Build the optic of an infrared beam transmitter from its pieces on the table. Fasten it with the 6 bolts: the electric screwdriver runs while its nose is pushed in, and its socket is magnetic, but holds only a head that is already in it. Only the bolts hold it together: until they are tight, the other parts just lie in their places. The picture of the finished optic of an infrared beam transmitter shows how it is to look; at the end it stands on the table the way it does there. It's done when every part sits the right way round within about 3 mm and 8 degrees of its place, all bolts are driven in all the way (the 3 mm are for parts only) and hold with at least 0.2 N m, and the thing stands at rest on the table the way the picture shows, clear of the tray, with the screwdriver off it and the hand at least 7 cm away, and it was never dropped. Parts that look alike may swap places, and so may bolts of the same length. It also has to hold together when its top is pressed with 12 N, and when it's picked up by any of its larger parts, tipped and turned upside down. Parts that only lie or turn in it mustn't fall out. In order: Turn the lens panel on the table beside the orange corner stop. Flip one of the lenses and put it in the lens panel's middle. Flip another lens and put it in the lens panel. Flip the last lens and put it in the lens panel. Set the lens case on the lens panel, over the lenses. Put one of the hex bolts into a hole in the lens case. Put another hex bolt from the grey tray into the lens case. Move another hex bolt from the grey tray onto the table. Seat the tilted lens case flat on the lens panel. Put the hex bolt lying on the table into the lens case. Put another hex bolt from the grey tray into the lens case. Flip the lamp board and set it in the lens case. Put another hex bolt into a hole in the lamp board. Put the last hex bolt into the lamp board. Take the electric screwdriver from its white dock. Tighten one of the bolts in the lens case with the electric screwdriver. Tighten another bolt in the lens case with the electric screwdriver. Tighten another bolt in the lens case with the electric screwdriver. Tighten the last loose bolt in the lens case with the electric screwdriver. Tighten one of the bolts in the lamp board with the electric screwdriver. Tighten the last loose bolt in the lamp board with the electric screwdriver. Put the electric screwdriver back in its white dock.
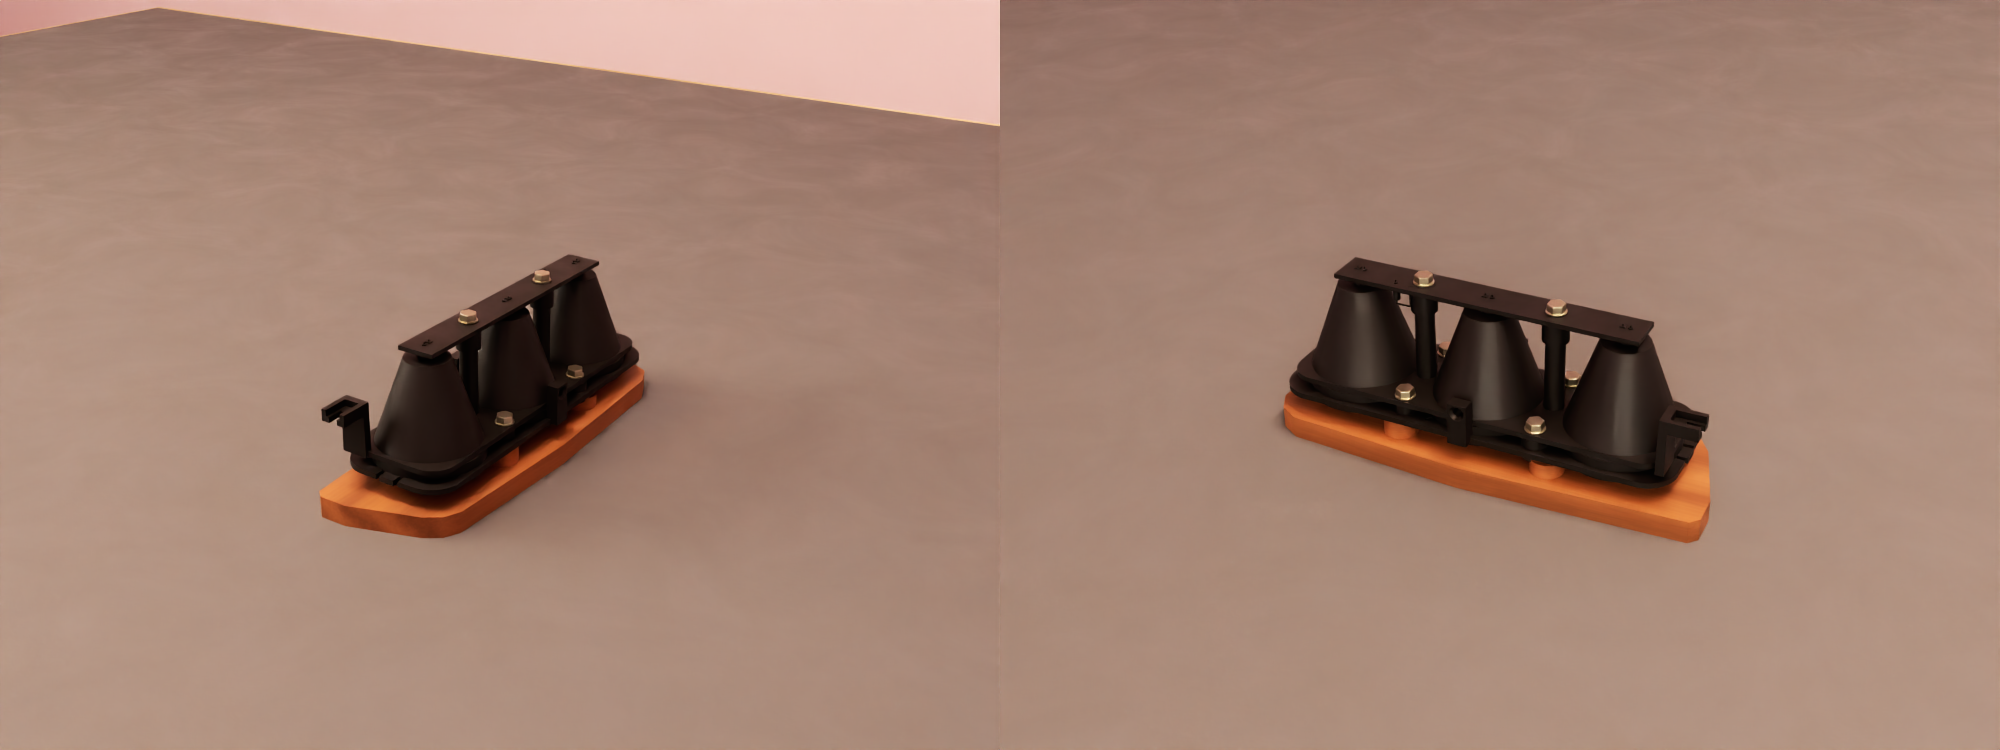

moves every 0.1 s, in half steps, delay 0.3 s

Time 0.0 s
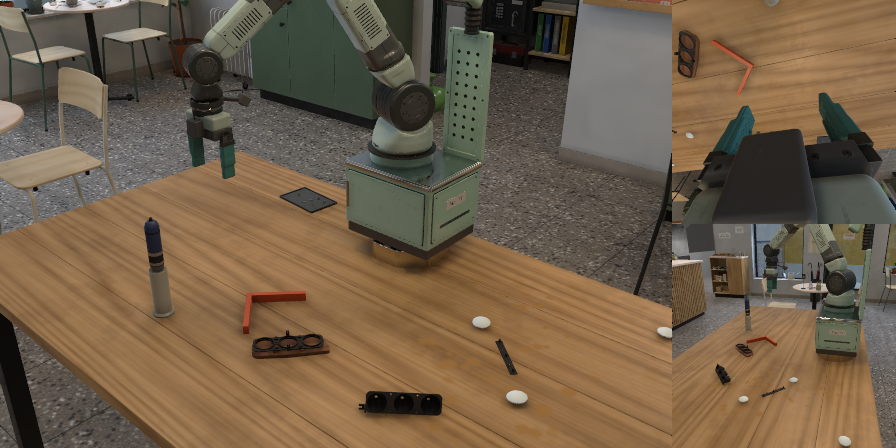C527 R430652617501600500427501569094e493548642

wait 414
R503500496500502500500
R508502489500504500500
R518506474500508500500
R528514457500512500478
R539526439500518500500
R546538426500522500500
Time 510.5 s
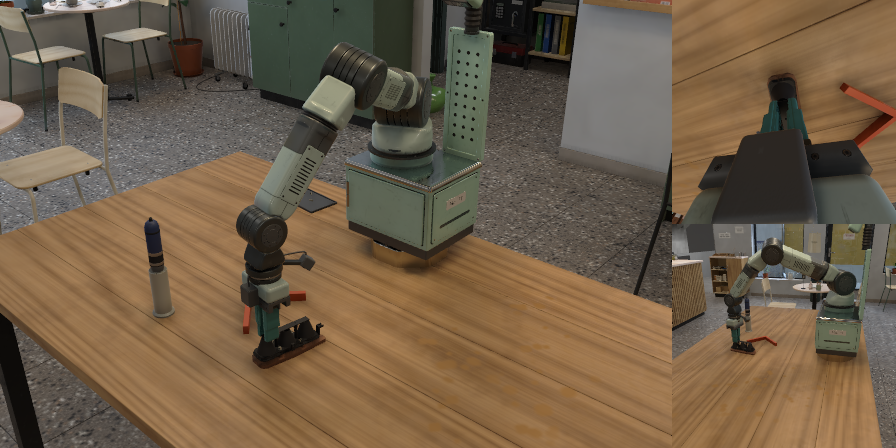C527 R463709543500600499439500579013e505591580

hold
hold
hold
hold
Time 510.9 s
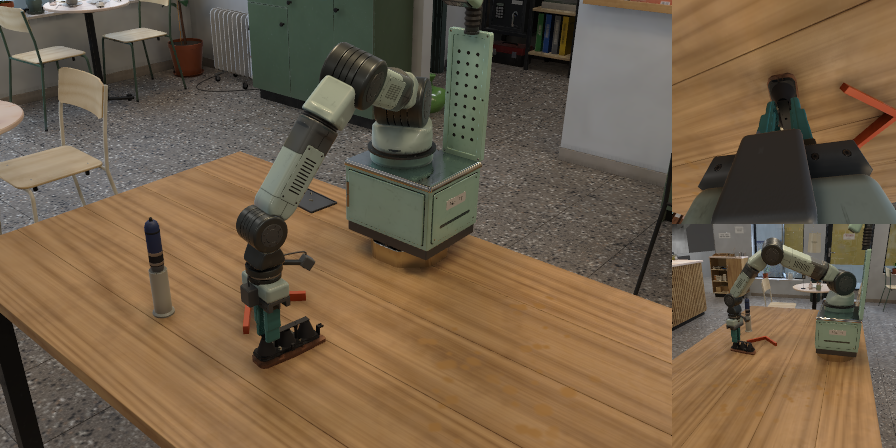C527 R463709543500600499439500579020e505591580

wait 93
R500496500
R500492500
R499484504
R496474512500502500500
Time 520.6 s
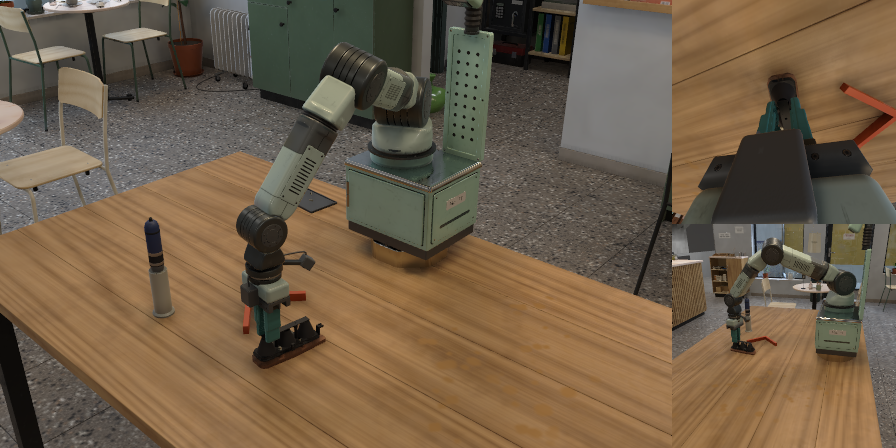C527 R463709543500600499439500579020e505591580

R489464525500504500500e506470513
R480460544500506502500
R473462565502506502500
R464466586502510502500
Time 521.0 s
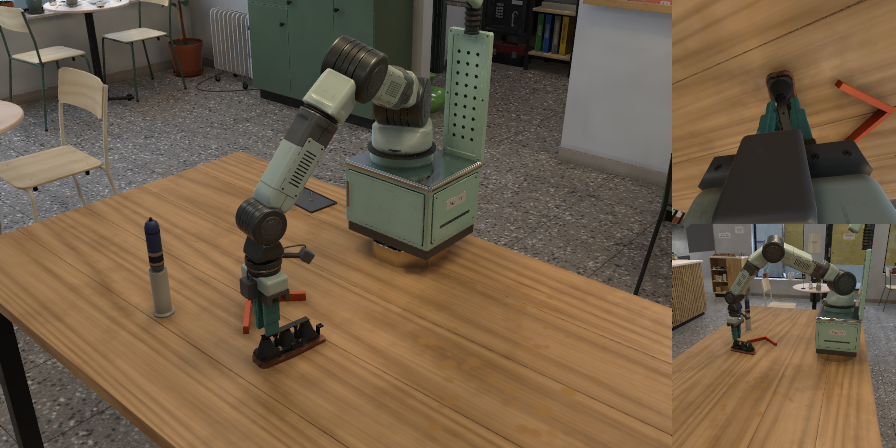C527 R462705545500600499440501580020e506588581

R460472600502512502500
R462478606499512504500
R463482610499514504493
R467488611501514504500
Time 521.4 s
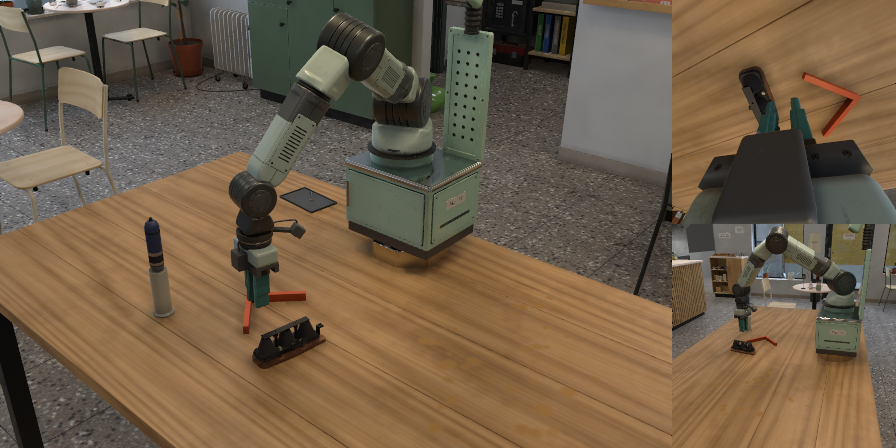C527 R457698557498600499443499582020e504579587

R471492611502514502500
R474494616500512502500
R481496614499512504500
R484498617501514504500
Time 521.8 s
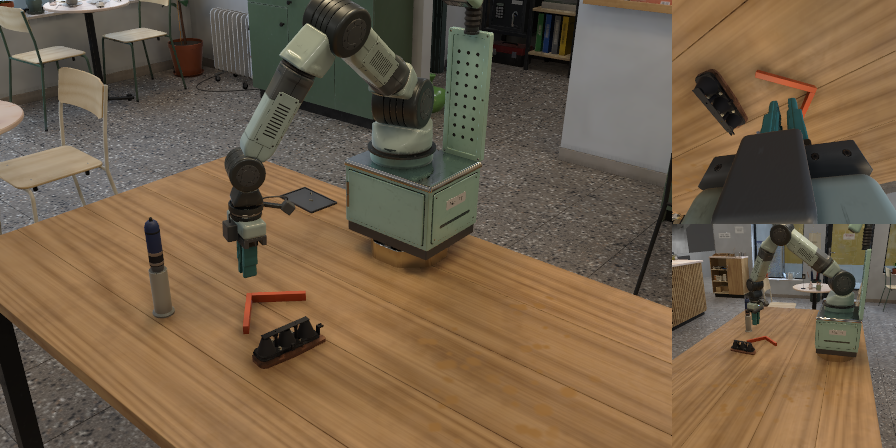C527 R449695579496600499452498587013e498571597

R486498617501514504500
R488498617499514504500
R492498618499514504500
R497500613499514504500
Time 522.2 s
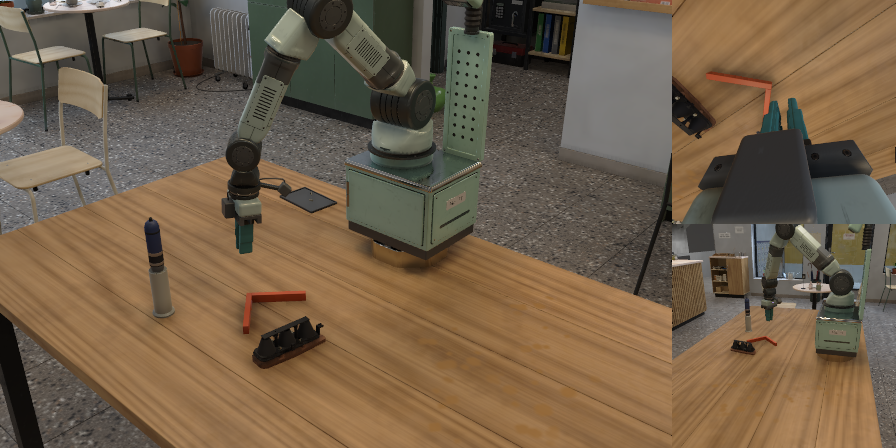C527 R445694606493600500461497592013e490565609

R502504617499514504500
R504504618499514504500
R507506616500514502500
R511506614500514502500
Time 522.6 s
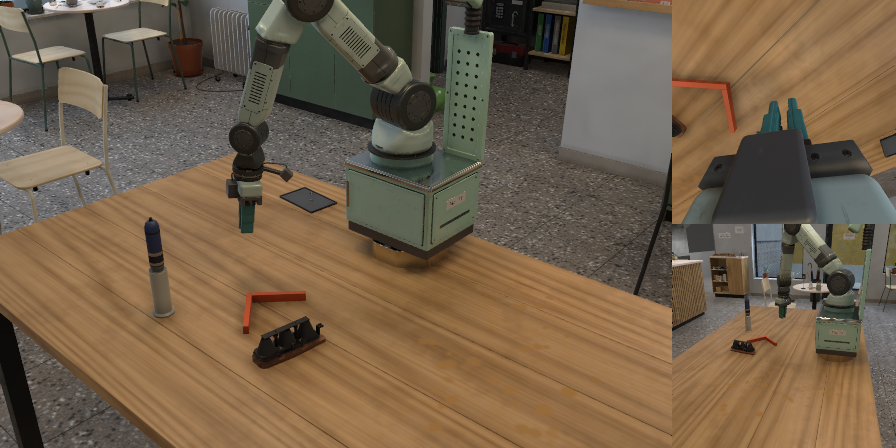C527 R443694630490599500471497596013e482560626

R517508613499514504500
R521510612499514504500
R525512614499514504500
R527514613497514504500
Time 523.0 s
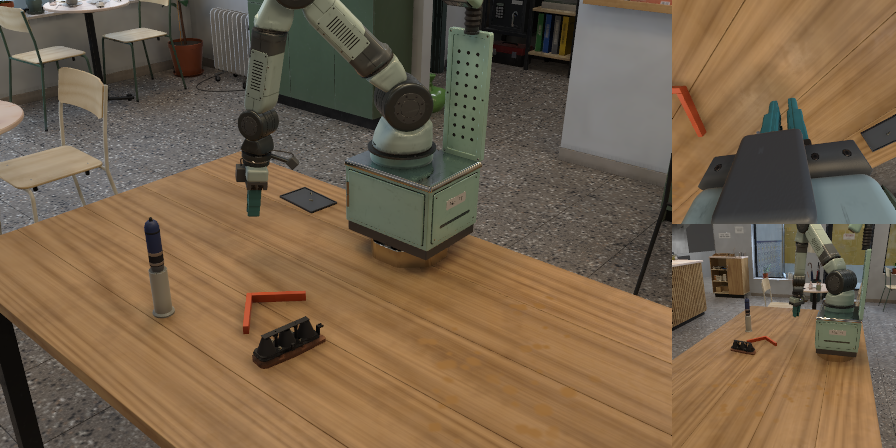C527 R445695651488599501479497598013e476558648

R531514611497514504500
R534516607499514504500
R538520608499512504500
R540524606497512504500
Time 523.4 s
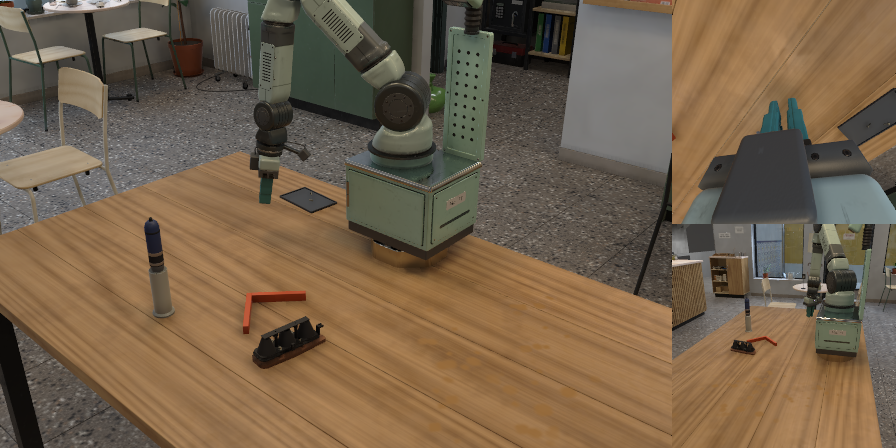C527 R450697677485599501490498600013e476559674

R541526602497512504500e552528610
R543530601499514504500
R545536597500512502500
R543540585498510502500
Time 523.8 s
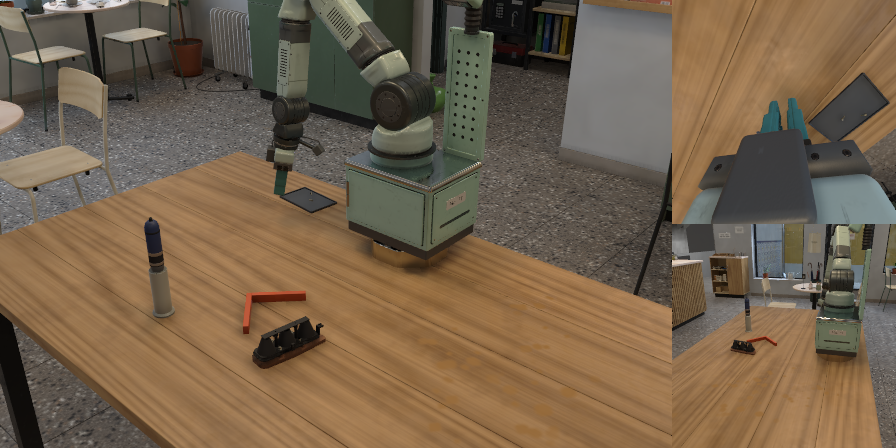C527 R458702699482598501499499600013e483563698

R537540568498508502500
R528540550500506502500
R518534533502504502500
R509524519
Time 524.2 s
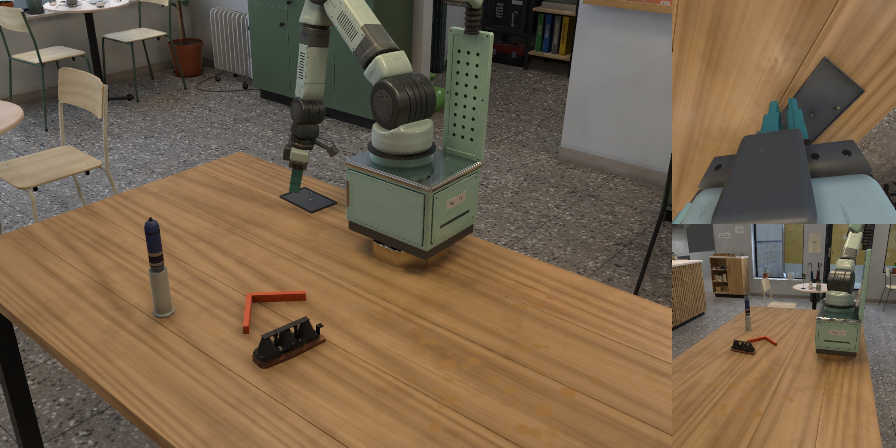C527 R467709718481598501507500600013e494571718

R503512508500502500500
hold
hold
hold
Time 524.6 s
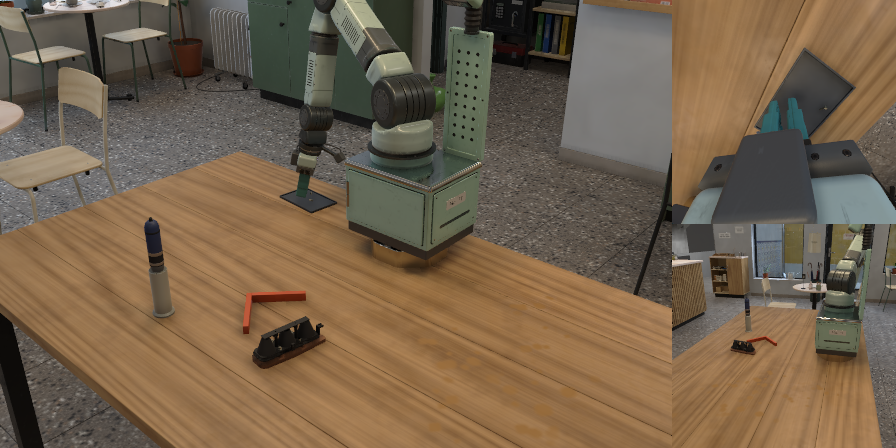C527 R471715724479598502509500600013e498578727

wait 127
R502496502500496500500
R502490502500490498500
R501484504503476496500
R501480506503462494500
